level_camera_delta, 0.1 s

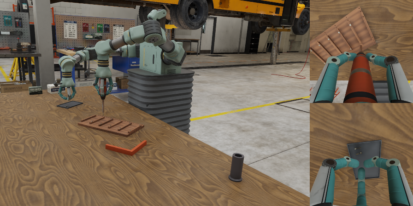R -546 457 1657, 0 100 0, -46 0 89, 13, tips 0 -15 132, 13 7 132, -13 8 133. L -270 344 1406, -2 100 -1, -90 -1 44, 25, tips 0 21 145, 17 -10 145, -18 -10 145. Base. Camera 502, 1 27 96, 100 -4 0

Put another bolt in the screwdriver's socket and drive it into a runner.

R500500500500500500499t500500500i500500500m501500499 L499500500500500500485t500475485i464519471m538517469
